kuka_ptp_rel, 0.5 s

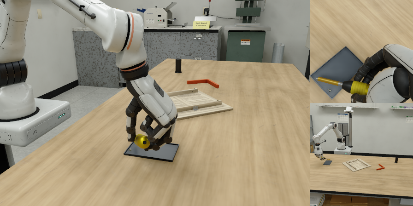R joints 22 31 82 -2 71 -61, 637 -156 838, -41 4 -91, 88 27 -38, 25, tips 21 44 176, 33 91 178, 9 90 178, -14 61 80, -31 59 73. Torso joints 380. Base. Camera 858 -742 1167, -28 90 -34, 96 29 -1

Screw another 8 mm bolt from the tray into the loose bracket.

PTP_REL {A1 0.00, A2 0.43, A3 -0.60, A4 0.93, A5 1.01, A6 4.52}
GRIP(9.7)
SET_thumb({thumb_x 1.3, thumb_y 9.6, thumb_z -5.3})
SET_index({index_x -0.3, index_y -4.8, index_z -2.4})
SET_middle({middle_x -0.6, middle_y -5.0, middle_z -2.9})
